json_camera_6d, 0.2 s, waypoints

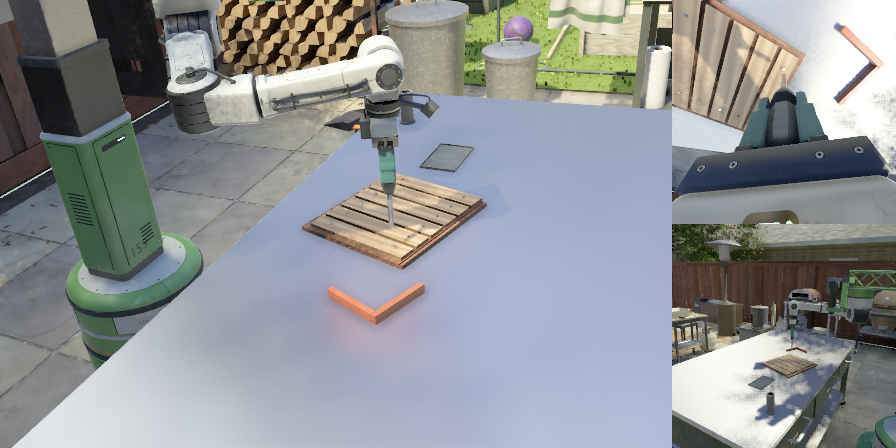R 101 -101 1367, 10 86 50, -7 50 -86, 31. Base. Camera 1559, -10 -86 -50
{"arm": {"position": [0.101, -0.101, 1.367], "rotation": [0.993, -0.051, -0.109, -0.069, 0.503, -0.862], "gripper": 0.031}, "base": [0.000, 0.000, 0.000]}

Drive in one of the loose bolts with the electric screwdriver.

{"arm": {"position": [0.105, -0.071, 1.384], "rotation": [0.993, -0.051, -0.109, -0.069, 0.504, -0.861], "gripper": 0.000}, "base": [0.000, 0.000, 0.000]}
